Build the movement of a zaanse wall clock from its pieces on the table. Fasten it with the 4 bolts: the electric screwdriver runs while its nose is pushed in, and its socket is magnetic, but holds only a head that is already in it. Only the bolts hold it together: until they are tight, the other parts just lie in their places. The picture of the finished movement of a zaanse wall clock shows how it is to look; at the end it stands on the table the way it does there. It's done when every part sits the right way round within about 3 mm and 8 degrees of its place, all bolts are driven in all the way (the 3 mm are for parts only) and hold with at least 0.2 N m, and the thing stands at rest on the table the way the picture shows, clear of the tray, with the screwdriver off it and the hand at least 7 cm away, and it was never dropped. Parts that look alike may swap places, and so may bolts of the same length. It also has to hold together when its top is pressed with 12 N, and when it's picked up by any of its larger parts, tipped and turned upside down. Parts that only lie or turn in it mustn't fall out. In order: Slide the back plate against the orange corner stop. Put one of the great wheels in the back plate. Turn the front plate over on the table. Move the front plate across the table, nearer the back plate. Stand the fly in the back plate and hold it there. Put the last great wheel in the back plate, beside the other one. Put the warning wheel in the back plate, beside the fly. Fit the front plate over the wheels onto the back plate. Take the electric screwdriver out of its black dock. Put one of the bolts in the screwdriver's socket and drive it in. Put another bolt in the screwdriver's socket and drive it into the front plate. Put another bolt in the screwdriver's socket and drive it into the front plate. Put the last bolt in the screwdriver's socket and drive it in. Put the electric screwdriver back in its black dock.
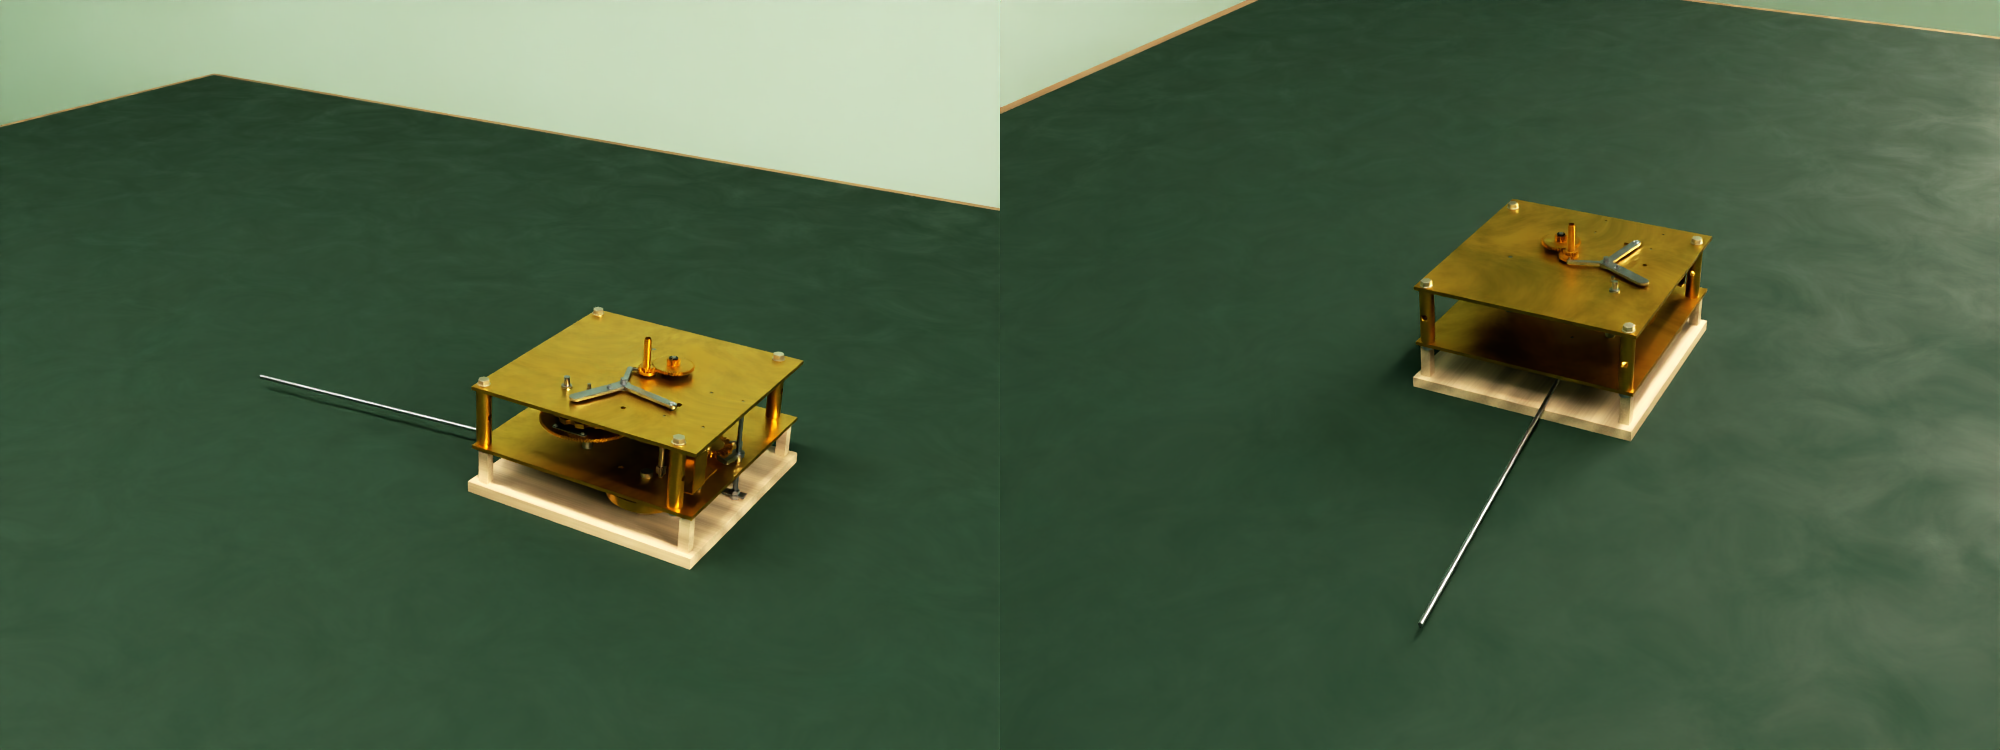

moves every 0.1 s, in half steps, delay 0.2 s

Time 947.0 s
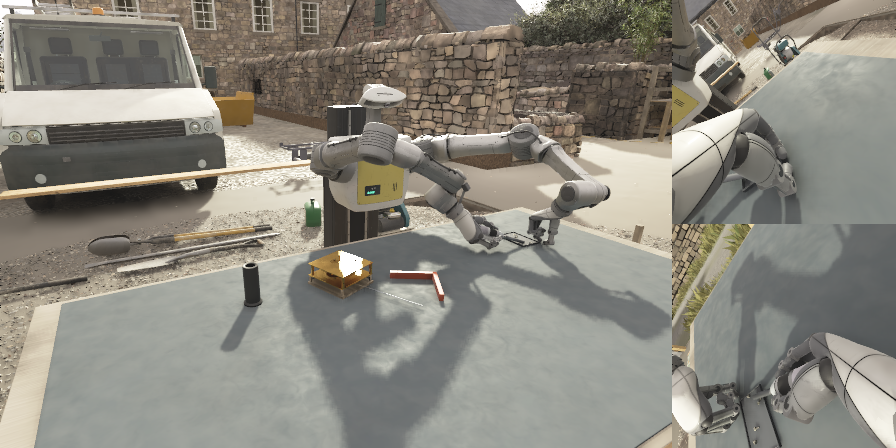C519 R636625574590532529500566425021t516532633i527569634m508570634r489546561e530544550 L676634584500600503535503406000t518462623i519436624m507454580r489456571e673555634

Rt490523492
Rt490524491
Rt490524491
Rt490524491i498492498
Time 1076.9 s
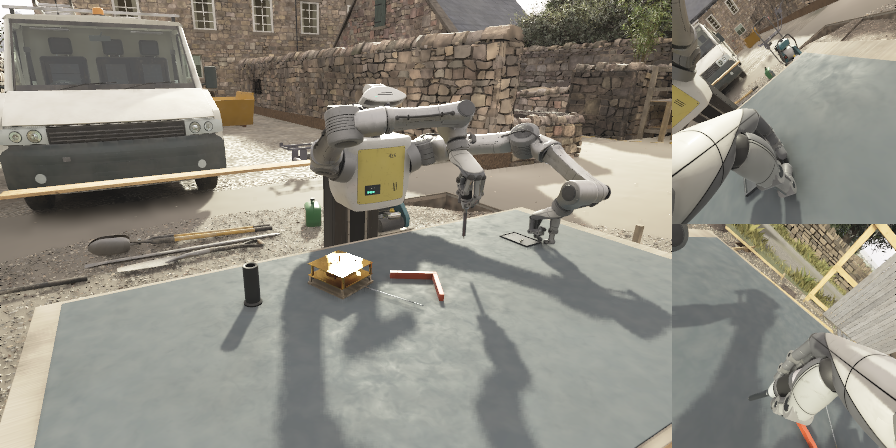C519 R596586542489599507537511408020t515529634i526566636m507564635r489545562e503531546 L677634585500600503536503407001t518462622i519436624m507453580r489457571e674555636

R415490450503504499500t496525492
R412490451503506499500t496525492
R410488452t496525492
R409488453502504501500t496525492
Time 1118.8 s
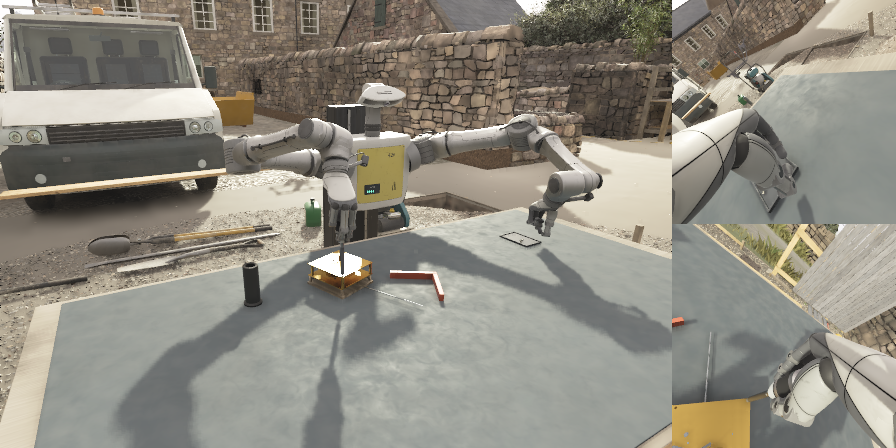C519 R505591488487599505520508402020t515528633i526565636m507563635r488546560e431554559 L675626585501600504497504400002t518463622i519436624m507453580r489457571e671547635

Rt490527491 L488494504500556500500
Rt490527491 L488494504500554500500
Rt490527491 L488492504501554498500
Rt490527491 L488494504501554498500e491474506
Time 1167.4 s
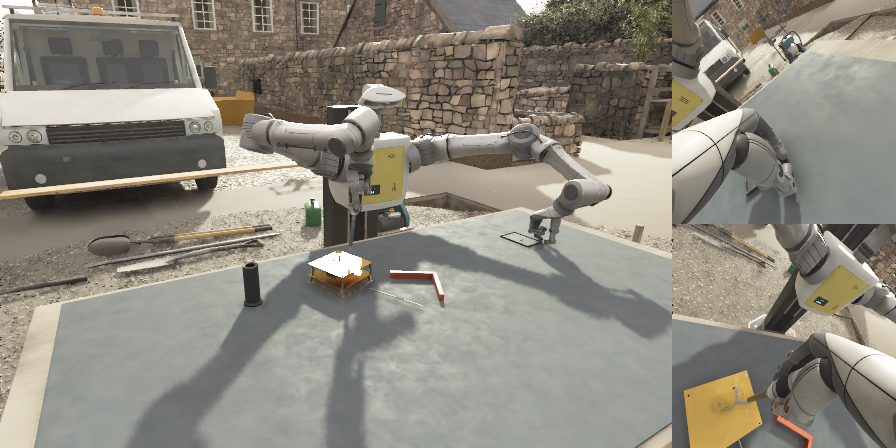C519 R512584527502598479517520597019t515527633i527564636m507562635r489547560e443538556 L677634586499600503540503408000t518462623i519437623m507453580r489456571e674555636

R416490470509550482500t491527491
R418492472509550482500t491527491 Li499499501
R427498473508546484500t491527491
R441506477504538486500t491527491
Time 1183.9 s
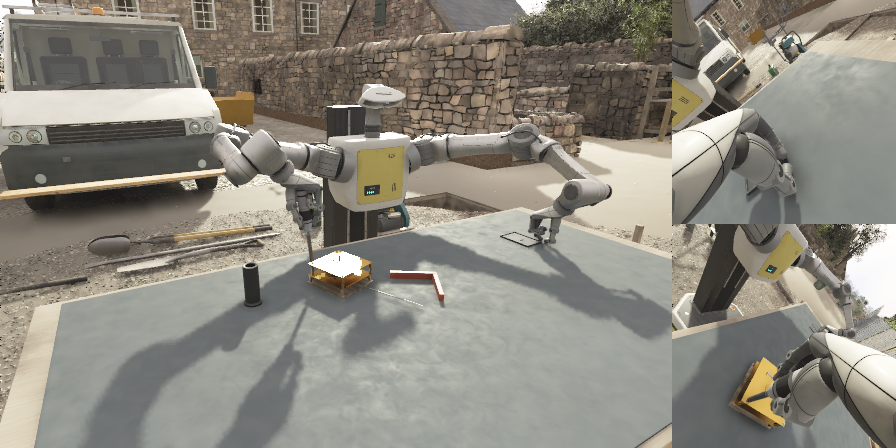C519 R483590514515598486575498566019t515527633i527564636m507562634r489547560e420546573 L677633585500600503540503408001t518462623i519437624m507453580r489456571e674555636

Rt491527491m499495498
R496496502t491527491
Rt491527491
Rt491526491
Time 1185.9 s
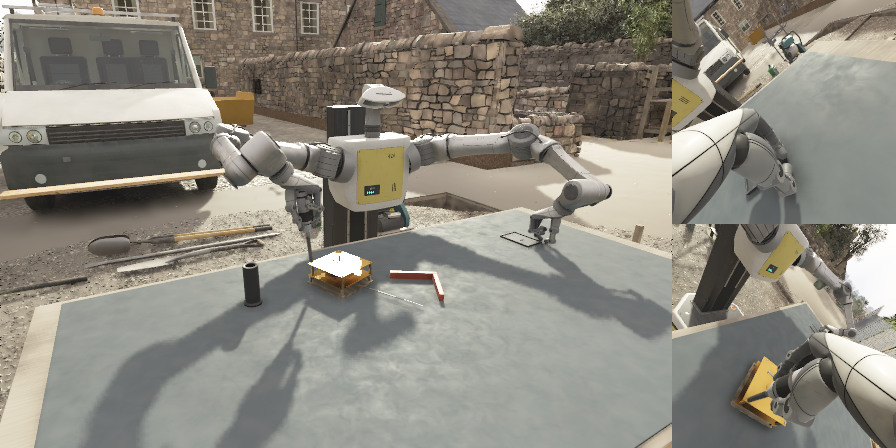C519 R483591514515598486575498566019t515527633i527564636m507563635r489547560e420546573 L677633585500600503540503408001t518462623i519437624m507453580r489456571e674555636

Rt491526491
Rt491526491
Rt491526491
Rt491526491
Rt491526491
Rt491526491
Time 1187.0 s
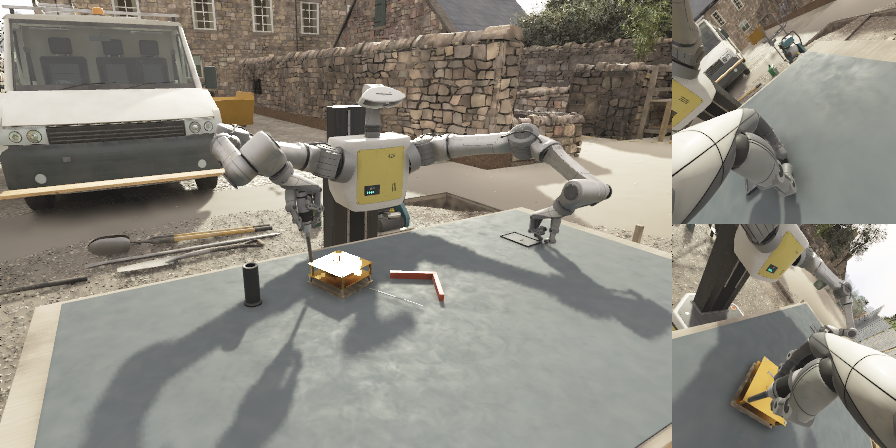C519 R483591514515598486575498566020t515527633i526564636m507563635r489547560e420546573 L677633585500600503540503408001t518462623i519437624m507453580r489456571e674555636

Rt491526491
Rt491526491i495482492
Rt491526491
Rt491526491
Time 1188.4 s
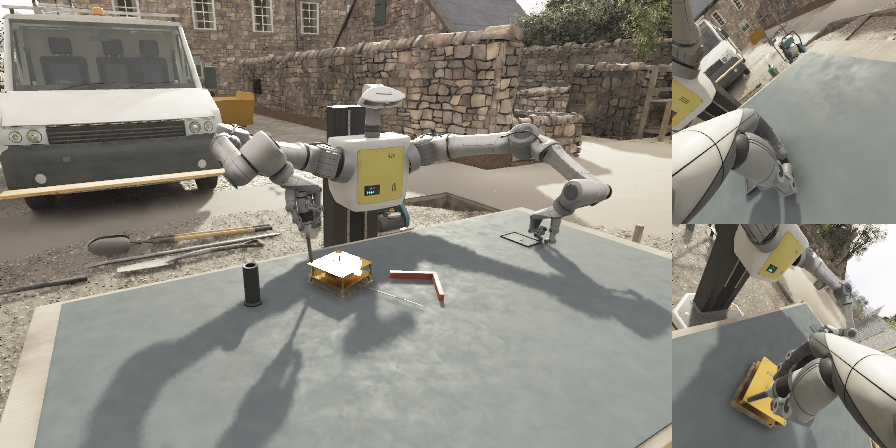C519 R483591514515598486575498566019t515528633i527564635m507563635r489547560e420546573 L677633585500600503540503408001t518462623i519437624m507453580r489456571e674555636

Rt491526491
Rt491526491
Rt491526491 Li499498502
Rt491526491
Rt491526491
Rt491526491
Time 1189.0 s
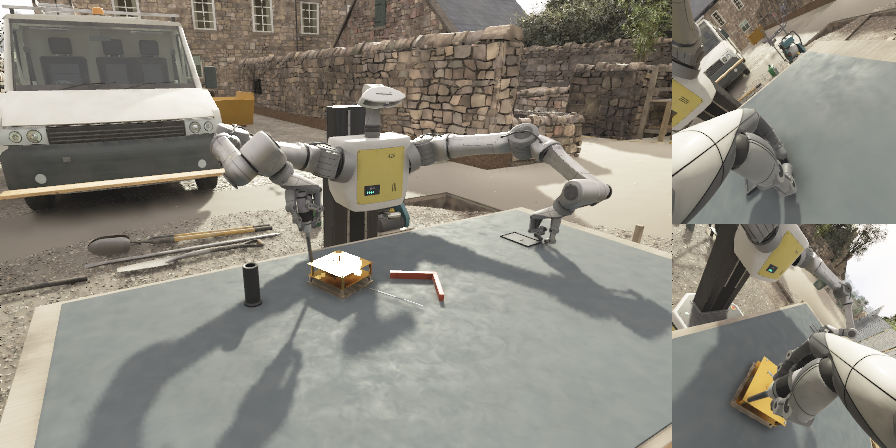C519 R483591514515598486575498566019t515528633i527564635m507563635r489547560e420546573 L677633585500600503540503408001t518462623i519437624m507453580r489456571e674555636

Rt491526491 Li499497501
Rt491526491
Rt491526491
Rt491526491
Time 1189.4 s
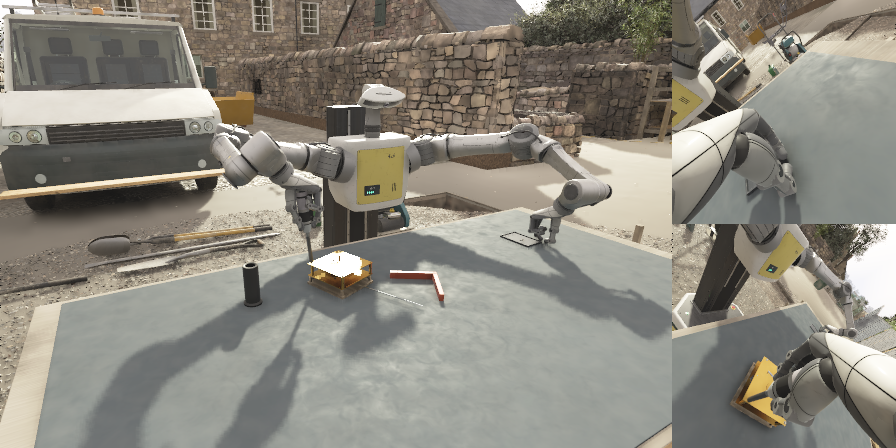C519 R483591514515598486575498566019t515528633i527564635m507563635r489547560e420546573 L677633585500600503540503408000t518462623i519437624m507453580r489456571e674555636

Rt491526491
Rt491526491
Rt491526491
Rt491526491
Rt491526491
Rt491526491
Rt491526491
Rt491526491
Rt491526491
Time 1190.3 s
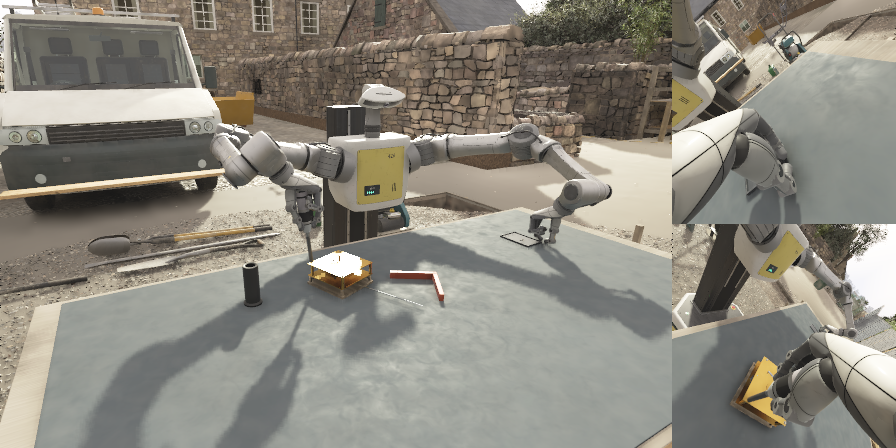C519 R483591514515598486575498566019t515528633i527564635m507563635r489547560e420546573 L677633585500600503540503408001t518462623i519437624m507453580r489456571e674555636

Rt491526491
Rt491526491
Rt491526491
Rt491526491
Rt491526491
Rt491526491
Rt491526491
Rt491526491
Rt491526491
Rt491526491
Rt491526491
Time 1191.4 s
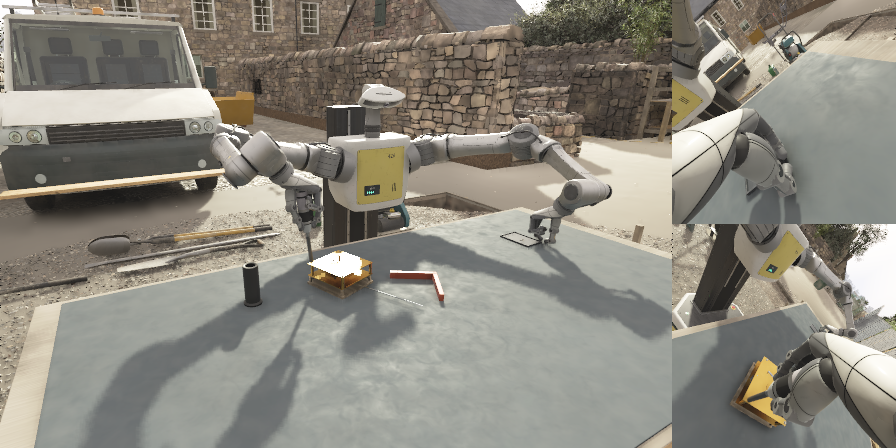C519 R483591514515598486575498566019t515528633i527564635m507563635r489547560e420546573 L677633585500600503540503408001t518462623i519437624m507453580r489456571e674555636

Rt491526491
Rt491526491
Rt491526491
Rt491526491m499494497 Li499497501
Rt491526491
Rt491526491
Rt491526491
R501496503499500502500t491526491
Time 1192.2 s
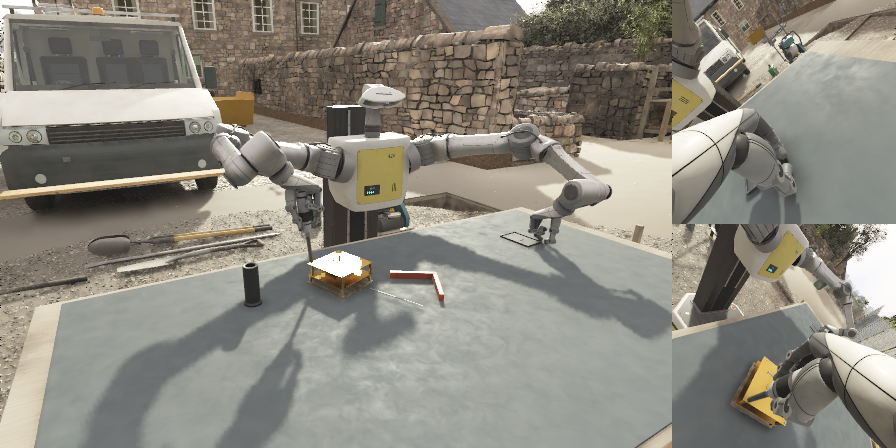C519 R483591514515598486575498566019t515528633i527564635m507562635r489547560e420546573 L677633585500600503540503408001t518462623i519436624m507453580r489456571e674555636

R503496502499500504500t491526491
R508496503498500506500t491526491m500493497
R511496502499500509500t491526491
R511496502499500509500t491526491
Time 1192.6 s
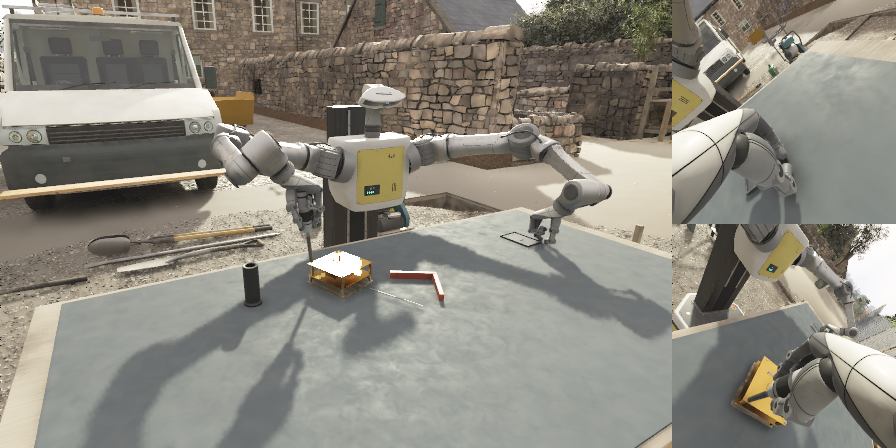C519 R483591514513598486575499566019t515528633i527564635m507562635r489547560e420546573 L677633585500600503540503408001t518462623i519436624m507453580r489456571e674555636

R511496502501500510500t491526491m500494497
R509496504501500510500t491526491
R509498504499500509500t491526491
R507498504498500506500t491526491
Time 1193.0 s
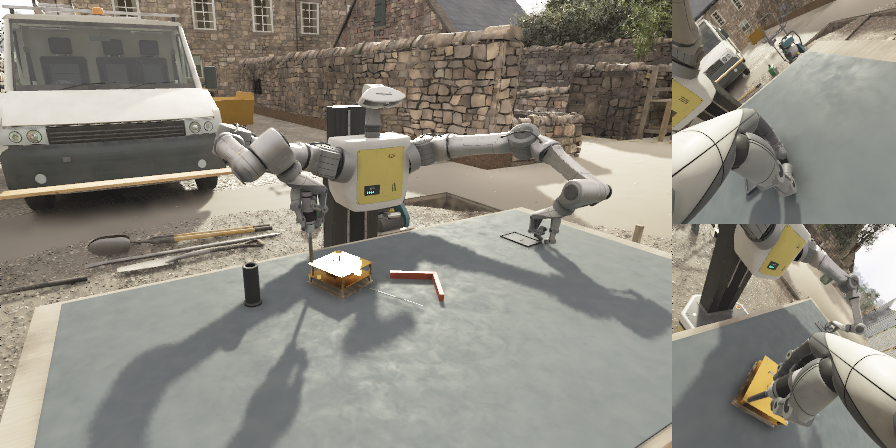C519 R485591514507599486575504566019t515528633i527564635m507563635r489547560e422545571 L677633585500600503540503408001t518462623i519436623m507453580r489456571e674555636

R503496502t491526491
Rt491526491
R501496503t491526491 Li499498502
Rt491526491
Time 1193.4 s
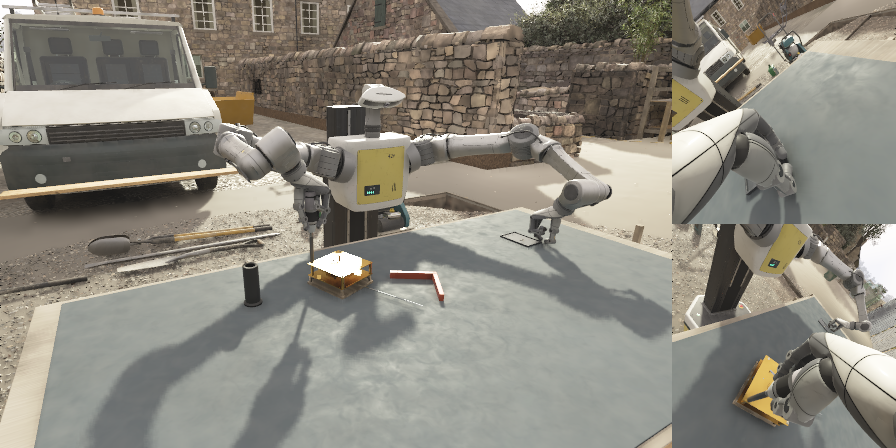C519 R486591514504599485575507566019t515528633i527564635m507563635r489547560e423545570 L677633585500600503540503408001t518462623i519436623m507453580r489456571e674555636

Rt491526491
Rt491526491
Rt491526491
Rt491526491
R501500503t491526491
R501506503t491526491
R501508503t491526491
R499512502t491526492
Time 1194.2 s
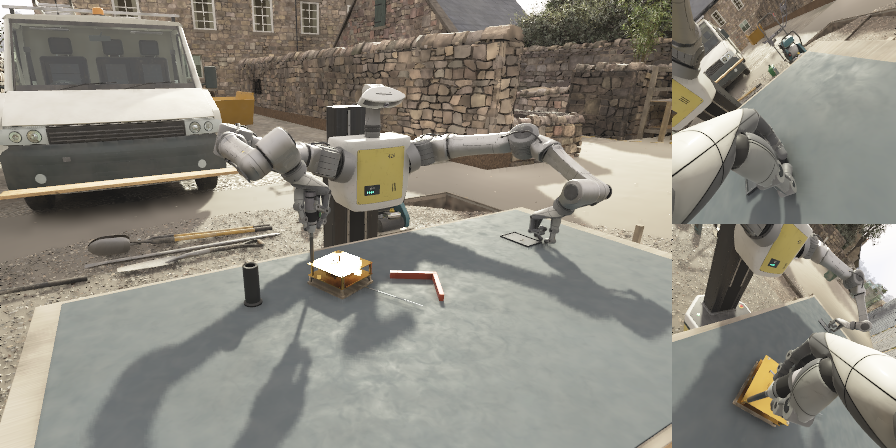C519 R487591514504599485574507566019t515527633i527564635m507562634r489547560e423545570 L677633585500600503540503408001t518462623i519437624m507453580r489456571e674555636

Rt491527492
R500508500t491527492 Li499497501
R500508500t491527491
Rt491527491
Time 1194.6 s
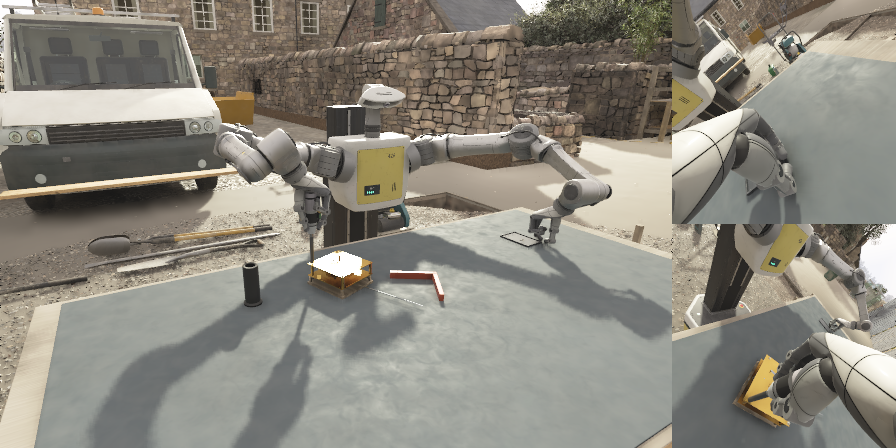C519 R487592514504599485574507566019t515527633i527564635m507562634r489547560e423545570 L677633585499600503540503408000t518462623i519437624m507453580r489456571e674555636

R497508501t491527491
Rt491527491
R499508502t491526491
Rt491526491
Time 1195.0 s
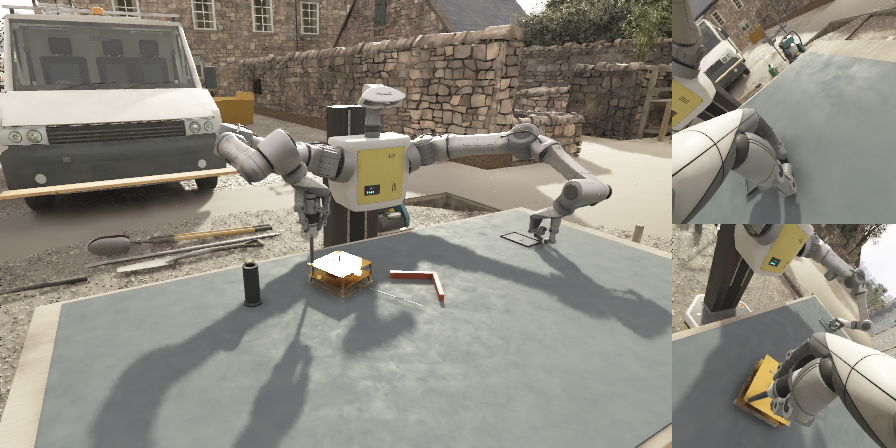C519 R487592514504599485574507566019t515527633i527564635m507562634r489547560e423545569 L677633585499600503540503408001t518462623i519437624m507453580r489456571e674556636

R497510501t491527491m499495498
Rt491527491
Rt491527491
R500510500t491527491m500494497
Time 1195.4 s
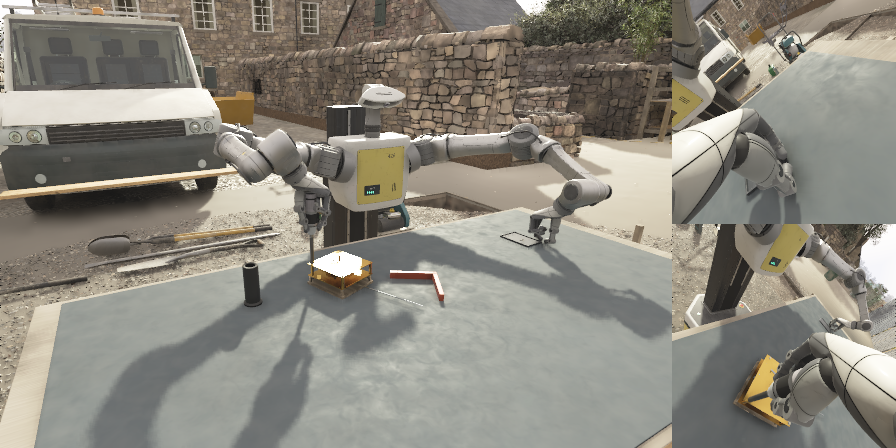C519 R487593514504599485574507566019t515527633i527564635m507562634r489547560e423545570 L677633585499600503540503408001t518462623i519437624m507453580r489456571e674556636

Rt491527491
Rt491527492m500494498
R497512501t491527491m500495498
Rt491527491
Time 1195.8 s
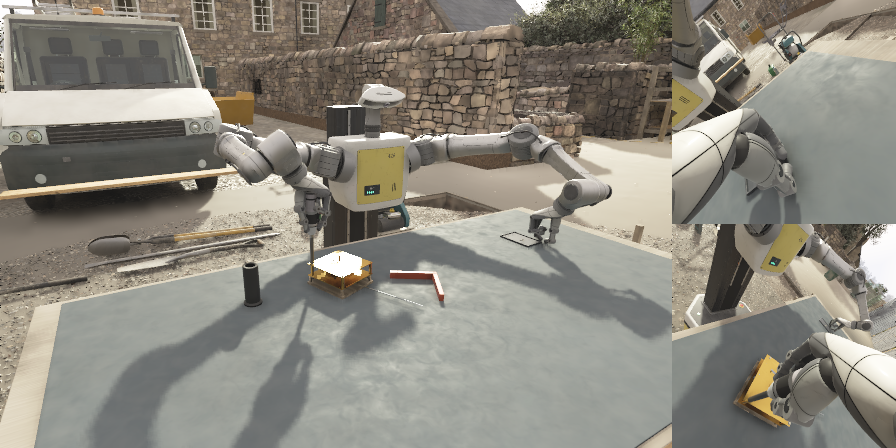C519 R487593514504599485574507566019t515527633i527563635m507562634r489547560e423545569 L677633585499600503540503408001t518462623i519437624m507453580r489456571e674556636

Rt491527491
Rt491527491
Rt491527491
Rt491527491
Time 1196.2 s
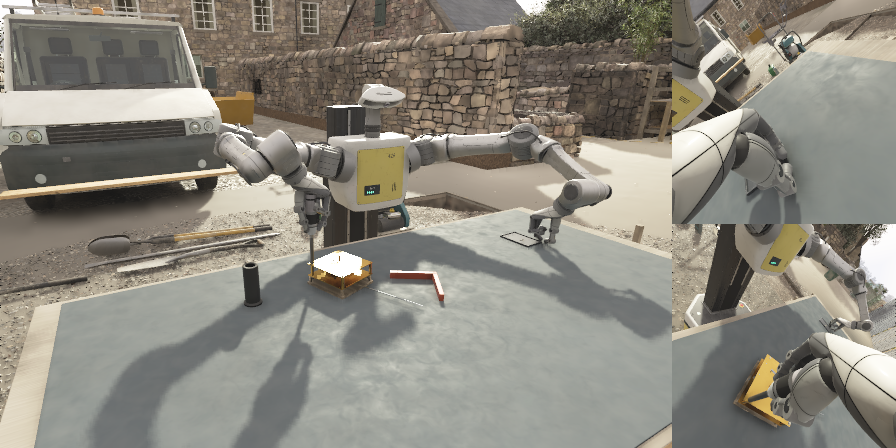C519 R487593514504599485574507566019t515527633i527563635m507562634r489547560e423545570 L677633585499600503540503408001t518462623i519437624m507453580r489456571e674556636

Rt491527491
Rt491527491
Rt491527491
R500512500t491527491
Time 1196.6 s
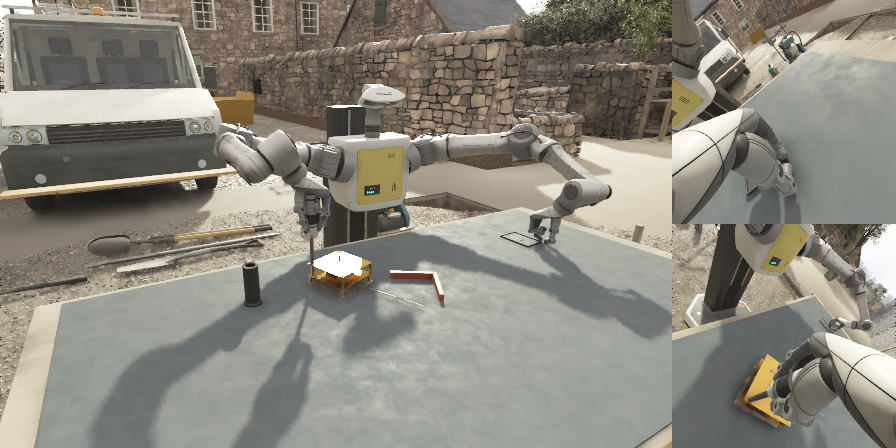C519 R487593514504599485574507566019t515527633i527563635m507562634r489547560e423545570 L677633585499600503540503408001t518462623i519437624m507453580r489456571e674556636

Rt491527491
Rt491527491
R497510501502500501500t491527491
Rt491527491
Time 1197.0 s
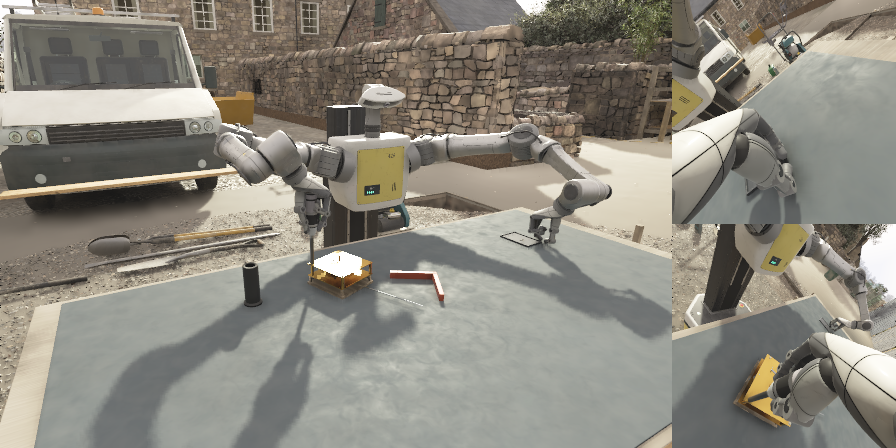C519 R487593514504599485574507566019t515527633i527563635m507562634r489547560e423545569 L677633585499600503540503408001t518462623i519437624m507453580r489456571e674556636

Rt491527491
R497510501t491527491
Rt491527491
Rt491527491
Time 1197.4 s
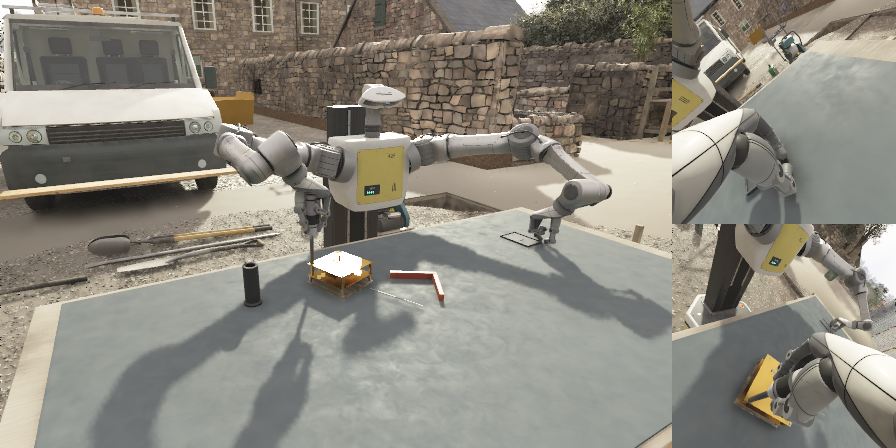C519 R487593514504599485574507567020t515527633i527563635m508563634r488547560e423545569 L677633585499600503540503408001t518462623i519436624m507453580r489456571e674556636

Rt491527491
R499512502t491527491
Rt491527491
Rt491527491
Rt491527491
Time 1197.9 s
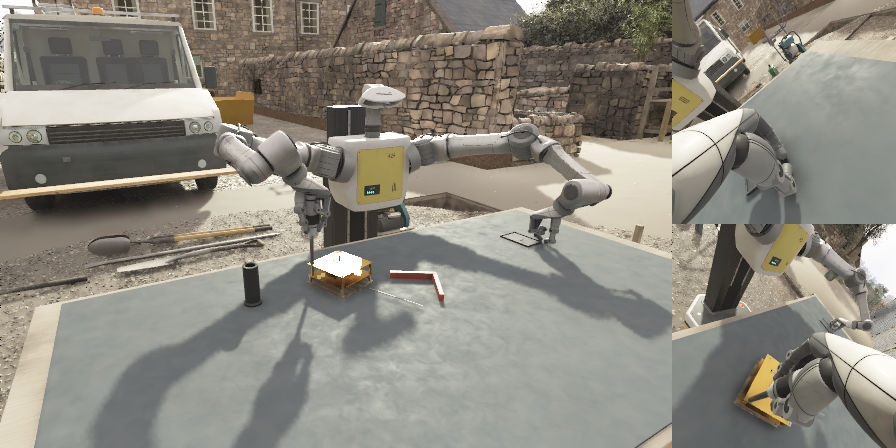C519 R487594514504599485574507567019t515527633i527563635m508562634r488547560e423545569 L677633585499600503540503408001t518462623i519436624m507453580r489456571e674556636

Rt491527491
Rt491527491
Rt491527491 Li499497502
Rt491527491
Rt491527491e492590476
Rt491527491
R493514500t491527491
Rt491527491m499496499 Li499498501
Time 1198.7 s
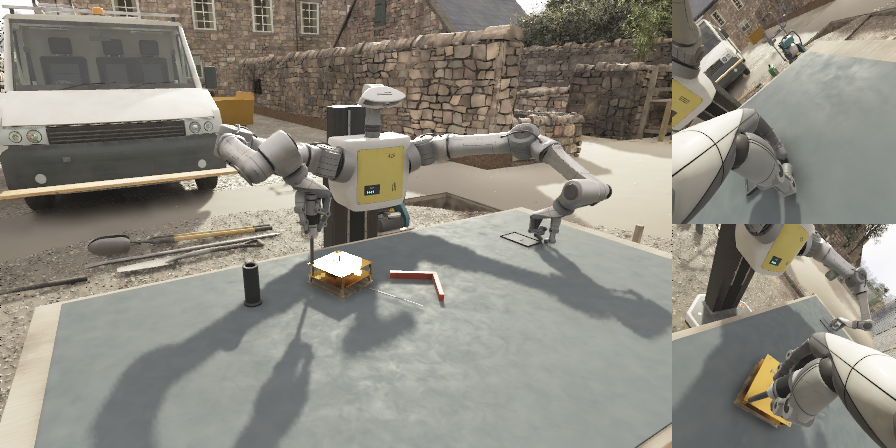C519 R487593514503599485574508567019t515527633i527563635m508562634r488547560e423548568 L677633586499600503540503408001t518462623i519436624m507453580r489456571e674555636

Rt503528491i496486495m498490495
Rt503528492
Rt503528492
Rt503528491 Li499498501
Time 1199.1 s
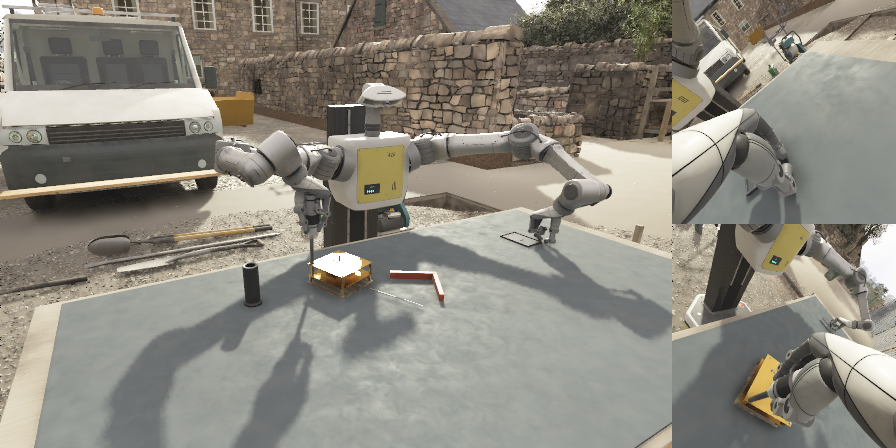C519 R487594514504599485574507566019t515527633i527563635m507562634r488547560e422556567 L677633586499600503539503408001t518462623i519436624m507453580r489456571e674555636

Rt502528491
Rt502528491
Rt502528491i497485494
Rt502528491
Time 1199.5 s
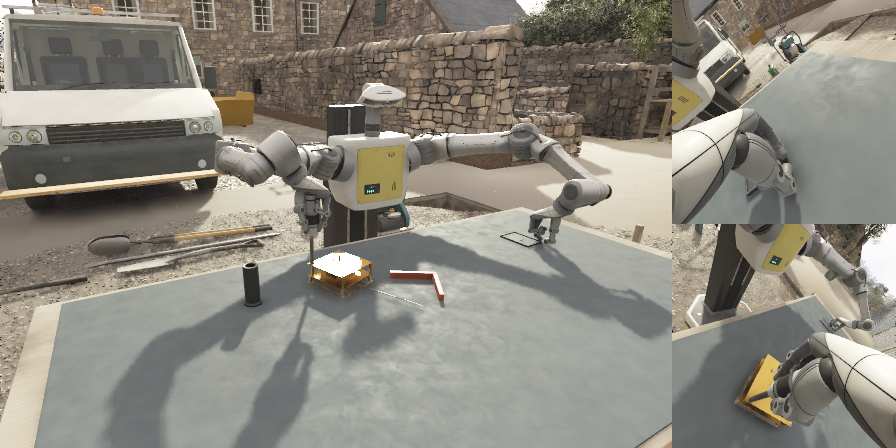C519 R487594514503599485574507566019t515527634i526564635m506562634r488547560e422556567 L677633586499600503539503408001t518462623i519436624m507453580r489456571e674555636

Rt502528491
Rt502528491 Li499499500
Rt502528491
Rt502528491m500492495
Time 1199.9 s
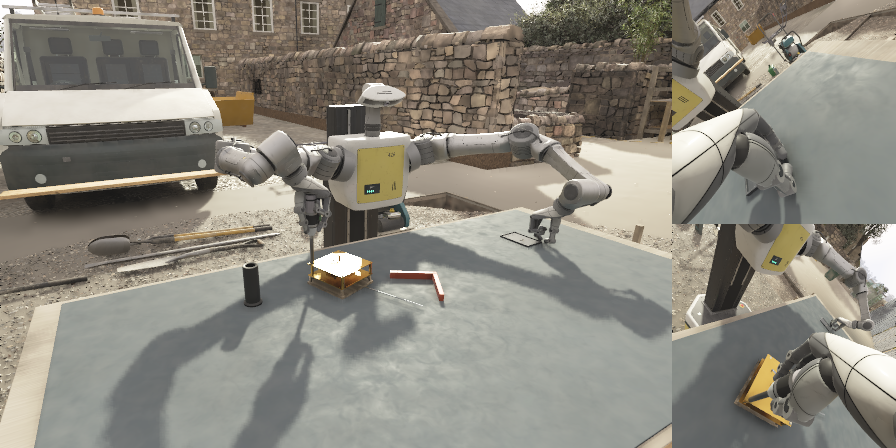C519 R487594514503599485574507566019t515527634i527564635m506562634r488547560e422556567 L677633586499600503539503408001t518462623i519436624m507453580r489456571e674555636

Rt501528491m500492496
Rt501528491
Rt501528491
Rt501528491
Rt501528491
Rt501528491i496485494
Rt501528491
Rt501528491
Rt501528491
Rt500528491
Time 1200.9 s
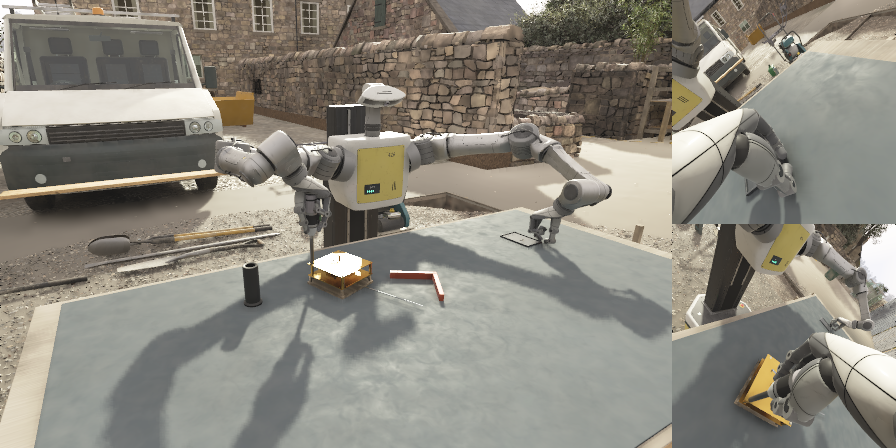C519 R487594514503599485574507566019t515527634i526564635m506562634r488547560e422556567 L677633586499600503539503408001t518462623i519437624m507453580r489456571e674555636

Rt500528491
Rt500528491 Li499500501
Rt500528491
Rt500528491
Rt500528491
Rt500528491
Rt500528491i496484494
Rt499528491
Rt499528491
Rt499528491
Rt499528491m501493497
Rt499528491
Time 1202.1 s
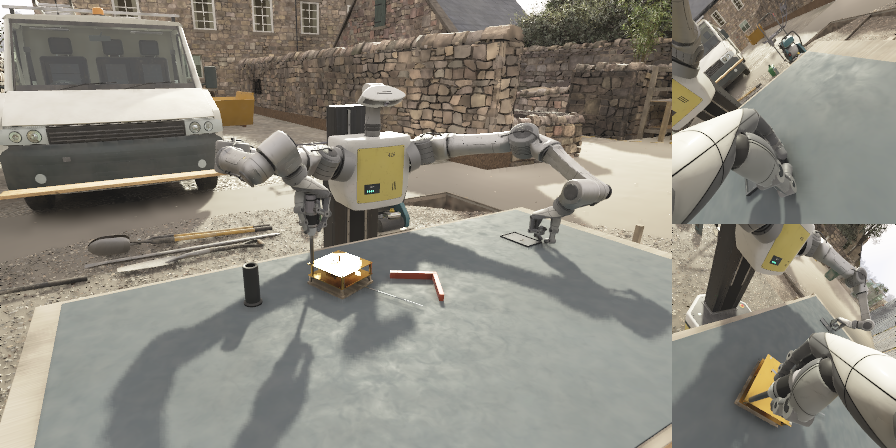C519 R486594514503599485574507566019t515527634i526564635m506562634r488547560e422556567 L677633586499600503539503408001t518462623i519437624m507453580r489456571e674555636

Rt499528491
Rt499528491
Rt498528491
Rt498528491 Li499500500
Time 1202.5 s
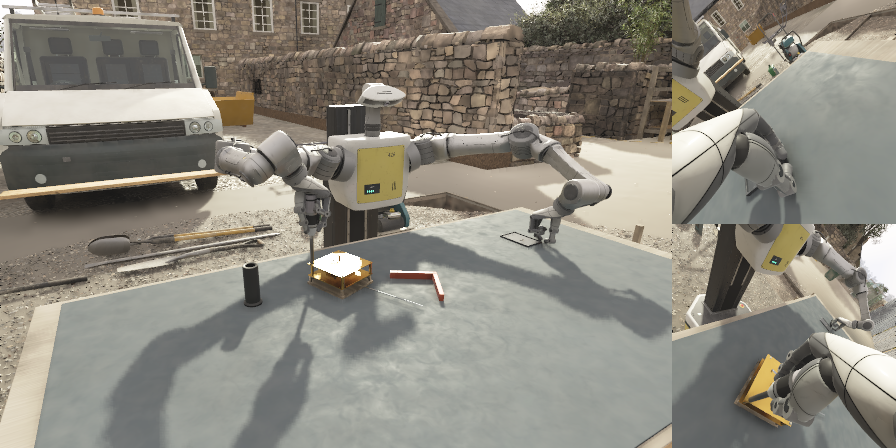C519 R487594514503599485574507566019t515527634i526564636m507562634r488547560e422556567 L677633586499600503539503408001t518462623i519437624m507453580r489456571e674555636

Rt498528491
Rt498528491
Rt498528491
Rt498528491
Rt498528491
Rt498528491
Rt498528491
Rt498528491
Rt497528491i497484494
Rt497528491
Rt497528491
Rt497528491
Rt497528491
Rt497528491
Rt497528491
Rt497528491
Rt497528491m499493497
R500510500t497528491
R500506500t497528491
R500504500t496528491
R499502502t496528491
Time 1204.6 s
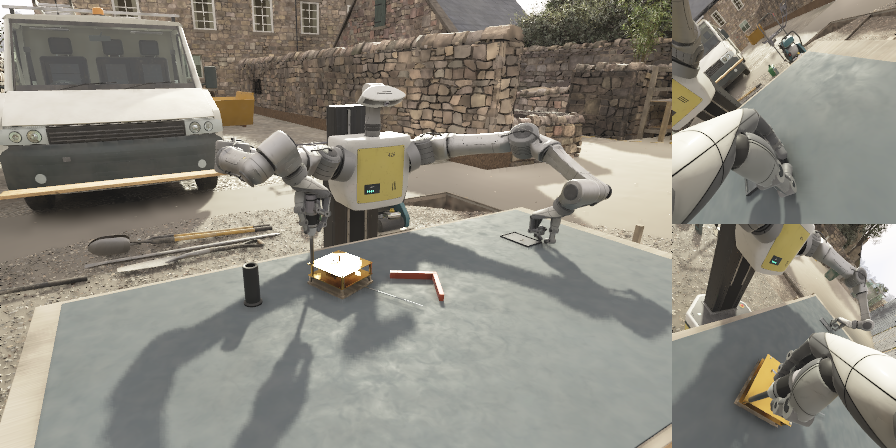C519 R487593514503599485574507566019t515527634i526564636m507562634r488547560e422556567 L677633586499600503539503408001t518462623i519437624m507453580r489456571e674555636

R499498502t496527491
R500494500t496527491
R500488500t496527491
R501482503t496527491
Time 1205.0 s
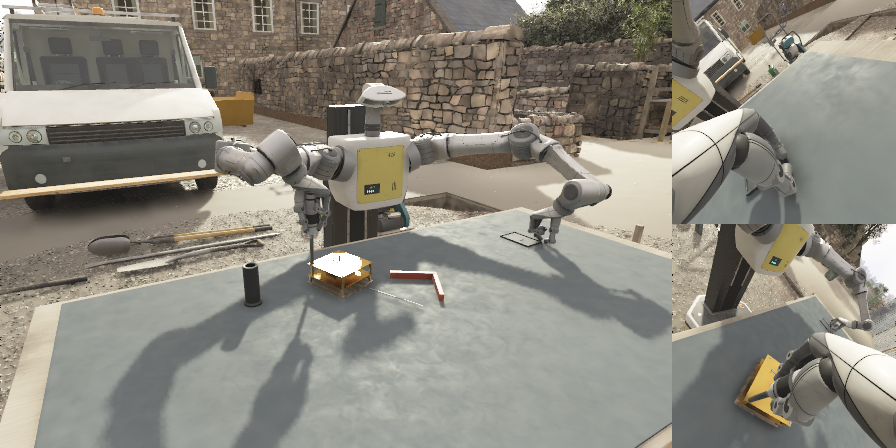C519 R486593514503599485574507566019t515527634i526564636m506562634r488547560e422556567 L677633586499600503539503408001t518462623i519436624m507453580r489456571e674555636

R501482503t496527491
Rt496527491 Li500501500
R499490504t495527491
Rt495527491
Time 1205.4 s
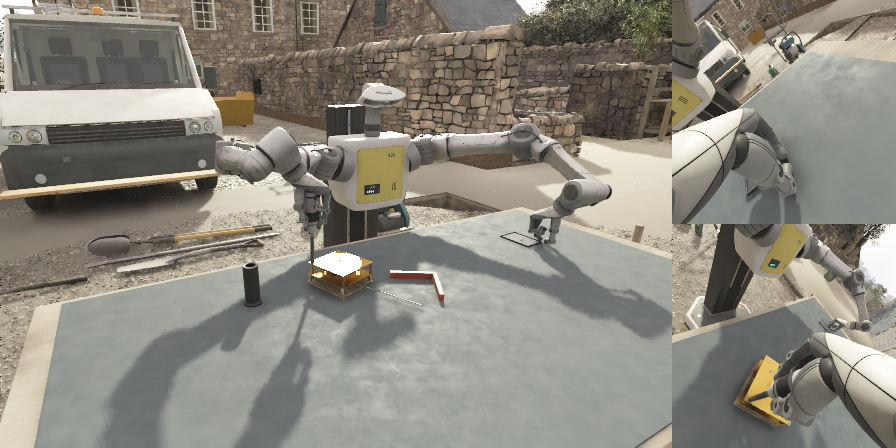C519 R487591514504599486574507567020t515528634i526565636m506563635r488547560e422556566 L677633585500600503539503408001t518462623i519436624m507453580r489456571e674555636

Rt495527491
R501494503t495527491
Rt495527491
Rt495527491
